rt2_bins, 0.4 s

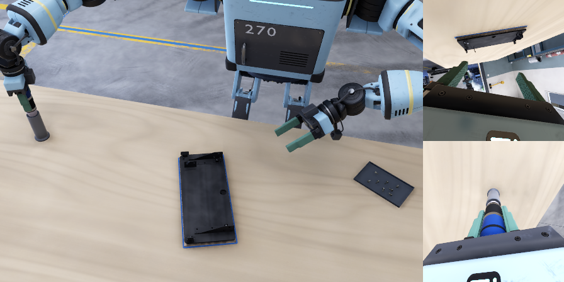R 402 -710 148, 0 0 -100, -91 -41 0, 35. L 389 72 163, 49 -76 -43, 86 31 41, 107. Base. Camera 1185 43 959, -67 -15 -72, -23 97 1

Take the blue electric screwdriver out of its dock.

0 128 128 151 128 128 128 197 126 158 124 142 160 143 24 128 128 128
